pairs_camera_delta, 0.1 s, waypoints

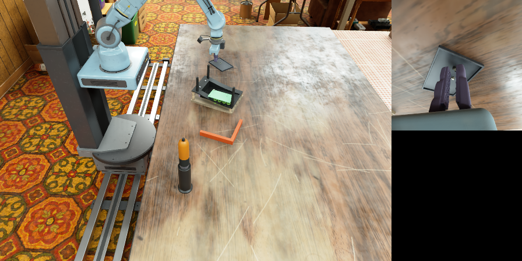R 108 -382 1451, 5 73 68, 25 -67 70, 10. Base. Camera 1508, 0 -72 -69

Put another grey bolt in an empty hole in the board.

position x=+0 y=+7 z=+7 rotation rx=+0.0 ry=-0.2 rz=-0.2 grip=+3 | base forward=+0 left=+0 turn_left=+0.0
